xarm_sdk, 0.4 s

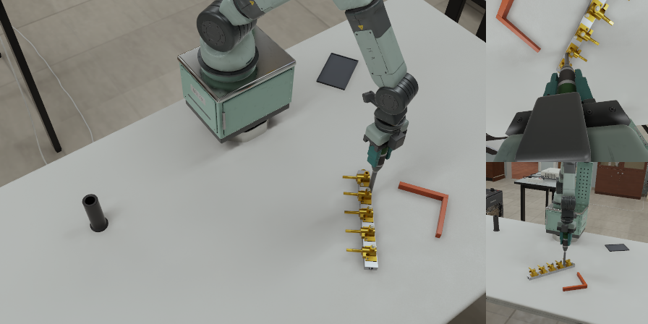R 438 126 173, 1 1 -100, 0 -100 -1, 32. Camera 962 -648 1276, -50 35 -79, 57 82 0
arm.set_servo_cartesian([438.4, 126.5, 173.4, -179.6, -0.8, 0.0])
arm.set_gripper_position(288)

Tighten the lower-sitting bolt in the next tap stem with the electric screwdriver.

arm.set_servo_cartesian([436.1, 125.4, 173.8, -180.0, 0.1, 0.0])
arm.set_gripper_position(199)
